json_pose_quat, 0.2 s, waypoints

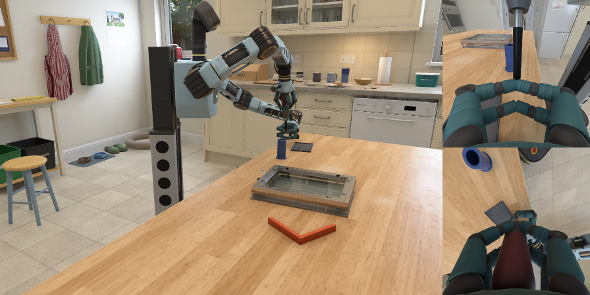R 449 117 211, 9 19 -98, -66 75 8, 7, tips 19 -11 129, 19 12 129, -19 10 128, -19 -11 129. L 461 139 63, -36 -90 -24, -93 37 0, 0, tips 19 4 108, 19 -4 108, -19 -5 108, -19 5 108. Base. Camera 198 -1501 485, -4 96 -28, 100 3 -1
{"right": {"position": [0.449, 0.117, 0.211], "rotation": [0.078, -0.349, 0.931, 0.074], "gripper": 0.007, "thumb": [0.019, -0.011, 0.129], "index": [0.019, 0.012, 0.129], "middle": [-0.019, 0.010, 0.128], "ring": [-0.019, -0.011, 0.129]}, "left": {"position": [0.461, 0.139, 0.063], "rotation": [0.510, 0.442, -0.652, 0.345], "gripper": 0.000, "thumb": [0.019, 0.004, 0.108], "index": [0.019, -0.004, 0.108], "middle": [-0.019, -0.005, 0.108], "ring": [-0.019, 0.005, 0.108]}, "base": [0.000, 0.000, 0.000]}

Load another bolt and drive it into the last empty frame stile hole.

{"right": {"position": [0.449, 0.117, 0.212], "gripper": 0.000, "thumb": [0.017, -0.001, 0.124], "index": [0.021, -0.008, 0.118], "middle": [-0.016, -0.005, 0.120], "ring": [-0.016, 0.008, 0.118]}, "left": {"position": [0.460, 0.139, 0.063], "thumb": [0.019, 0.003, 0.105], "index": [0.019, 0.001, 0.102], "middle": [-0.019, 0.001, 0.102], "ring": [-0.019, -0.001, 0.102]}}
